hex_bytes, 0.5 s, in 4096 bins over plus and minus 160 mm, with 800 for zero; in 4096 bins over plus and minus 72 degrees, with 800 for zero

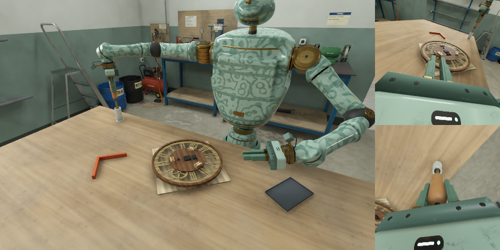R -440 367 1109, 0 100 1, -35 -1 94, 34. L 210 449 573, -97 16 17, 17 1 99, 12. Base. Camera 578, -1 49 87, 100 1 0

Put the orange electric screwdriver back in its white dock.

7F57F8A3D800800800C77800800800800800800E50800800800
